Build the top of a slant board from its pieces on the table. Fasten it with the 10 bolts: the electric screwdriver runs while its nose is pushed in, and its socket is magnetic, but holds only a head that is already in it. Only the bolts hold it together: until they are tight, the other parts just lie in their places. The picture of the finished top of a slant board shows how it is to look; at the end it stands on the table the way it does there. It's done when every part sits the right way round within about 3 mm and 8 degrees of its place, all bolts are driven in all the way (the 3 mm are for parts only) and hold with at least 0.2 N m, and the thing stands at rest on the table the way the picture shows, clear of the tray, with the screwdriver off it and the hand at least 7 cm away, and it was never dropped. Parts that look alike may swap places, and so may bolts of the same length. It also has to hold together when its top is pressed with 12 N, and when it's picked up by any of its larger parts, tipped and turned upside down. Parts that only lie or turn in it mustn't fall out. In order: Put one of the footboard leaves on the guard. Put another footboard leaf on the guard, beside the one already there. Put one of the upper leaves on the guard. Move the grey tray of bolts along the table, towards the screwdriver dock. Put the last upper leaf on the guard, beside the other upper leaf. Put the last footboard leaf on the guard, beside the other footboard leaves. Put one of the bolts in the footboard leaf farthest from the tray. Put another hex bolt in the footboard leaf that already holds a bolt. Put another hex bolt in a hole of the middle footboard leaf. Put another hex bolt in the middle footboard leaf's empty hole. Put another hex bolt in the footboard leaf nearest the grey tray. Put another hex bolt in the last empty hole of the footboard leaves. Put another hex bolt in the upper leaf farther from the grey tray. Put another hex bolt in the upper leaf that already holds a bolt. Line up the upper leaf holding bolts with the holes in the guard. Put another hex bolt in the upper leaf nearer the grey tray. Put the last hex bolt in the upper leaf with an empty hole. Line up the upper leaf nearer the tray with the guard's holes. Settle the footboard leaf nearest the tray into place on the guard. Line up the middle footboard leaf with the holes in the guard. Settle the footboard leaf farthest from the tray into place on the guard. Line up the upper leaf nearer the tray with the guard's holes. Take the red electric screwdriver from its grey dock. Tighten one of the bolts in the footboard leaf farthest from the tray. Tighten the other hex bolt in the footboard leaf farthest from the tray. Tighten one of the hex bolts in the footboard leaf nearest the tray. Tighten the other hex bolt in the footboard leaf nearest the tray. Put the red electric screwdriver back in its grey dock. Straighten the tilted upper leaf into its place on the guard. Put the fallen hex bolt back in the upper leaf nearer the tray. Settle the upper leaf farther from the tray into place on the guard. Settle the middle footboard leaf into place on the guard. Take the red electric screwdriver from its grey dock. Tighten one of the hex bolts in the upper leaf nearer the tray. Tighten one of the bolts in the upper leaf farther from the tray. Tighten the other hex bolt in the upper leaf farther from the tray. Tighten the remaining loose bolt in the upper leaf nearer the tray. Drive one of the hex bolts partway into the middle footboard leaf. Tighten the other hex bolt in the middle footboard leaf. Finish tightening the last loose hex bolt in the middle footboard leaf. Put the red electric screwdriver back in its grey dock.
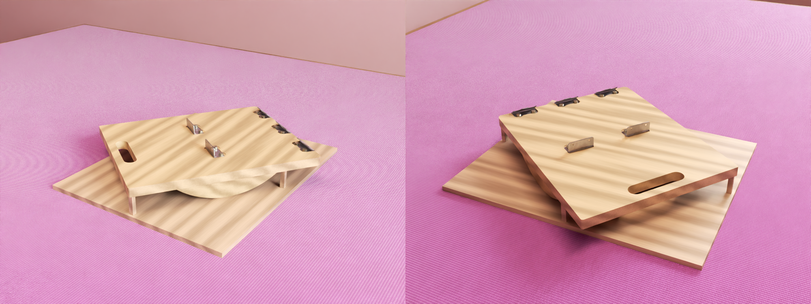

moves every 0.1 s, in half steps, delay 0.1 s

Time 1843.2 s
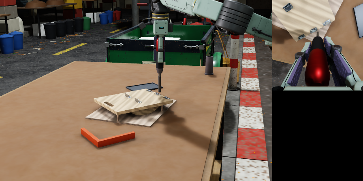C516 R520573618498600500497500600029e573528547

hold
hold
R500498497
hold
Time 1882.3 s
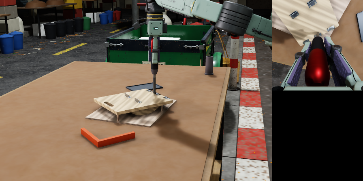C516 R514572613498600500497500600029e573529546

R500496497
R499494496
R503486497
R510480502
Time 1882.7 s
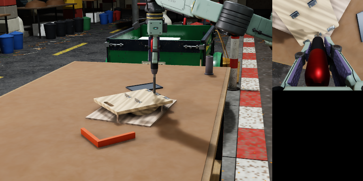C516 R514572613499600500497500600029e573529546

R521480507
R531488512
R528494509
hold
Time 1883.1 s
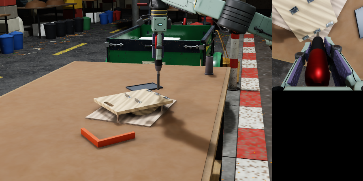C516 R519569615498600500497500600029e574527546

hold
hold
hold
hold
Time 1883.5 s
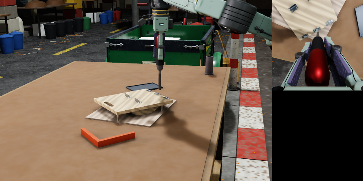C516 R520569615498600500497500600029e575527545

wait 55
R489500494
R472502483
R471510484
R480518491
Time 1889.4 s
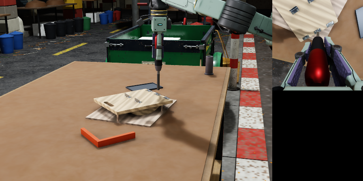C516 R517569613499600500497500600029e574527546

R492516497
R496508499
R499504499
R500504500
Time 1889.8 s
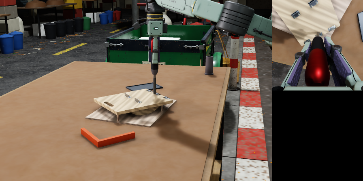C516 R514572612499600500497500600029e573529546

hold
R501500499
hold
hold
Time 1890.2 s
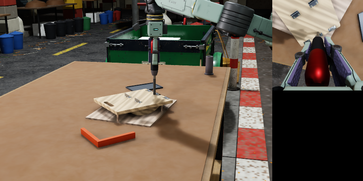C516 R514573612498600500497500600029e574530545

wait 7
R500498503
hold
R501496504
hold
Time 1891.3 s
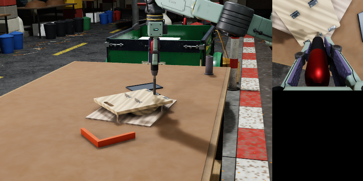C516 R514573612498600500497500600029e573530546

hold
R501498501
R500498503
R500498503
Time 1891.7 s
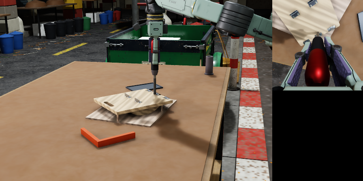C516 R514573613498600500497500600029e573529546

R500498503
hold
hold
hold
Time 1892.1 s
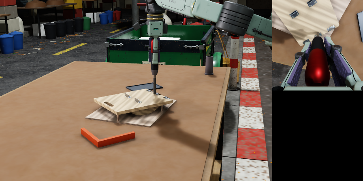C516 R514573613498600500497500600029e573529546

hold
hold
hold
hold
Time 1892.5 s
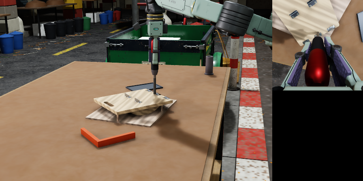C516 R514573613498600500497500600029e573529546

hold
hold
hold
hold
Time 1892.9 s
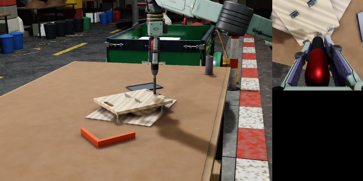C516 R514573613498600500497500600029e573529546

hold
hold
hold
hold
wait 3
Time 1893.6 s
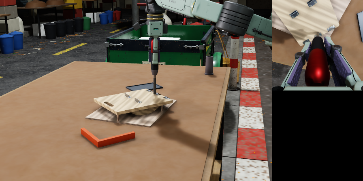C516 R514573613498600500497500600029e573529546

R500498497
R499498496
R499492496
R500482497
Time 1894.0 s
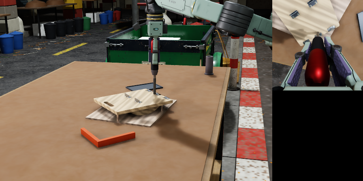C516 R514573613499600500497500600029e573529546

R507476502
R514478506
R522484512
R525490514
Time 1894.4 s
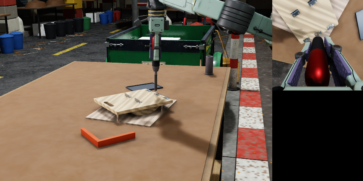C516 R516569613498600500497500600029e574527546

R520496512
R508498506
hold
hold
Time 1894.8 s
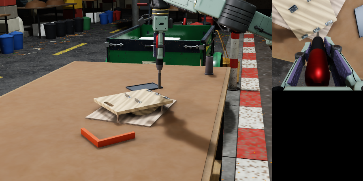C516 R519568615498600500496500600029e575526546

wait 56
R496500499
R480502494
R472506491
R479512493
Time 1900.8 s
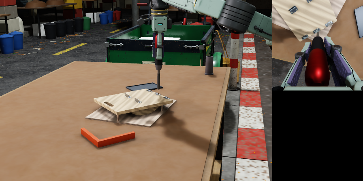C516 R517569615498600500497500600029e574527546

R490512498
hold
R499500501
R500498500
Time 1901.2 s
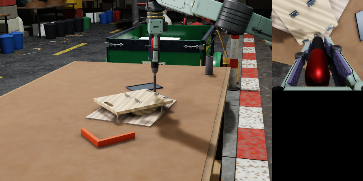C516 R514571614499600500496500600029e573528547

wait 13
R500500500
R501502499
R501502499
R501502499
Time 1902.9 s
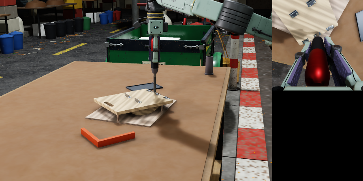C516 R514572614498600500497500600029e573528547

hold
R499502499
hold
hold
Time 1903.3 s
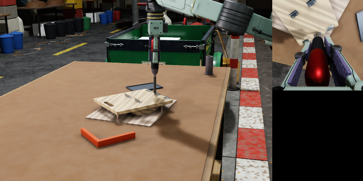C516 R514572614498600500497500600029e573529546

hold
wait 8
R501500501
hold
R501500504
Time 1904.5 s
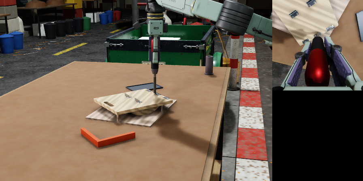C516 R515572614498600500497500600029e573529546

hold
hold
R501500501
hold
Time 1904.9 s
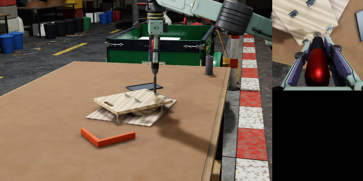C516 R515572614498600500497500600029e573528547

R500500503
hold
R501498501
hold
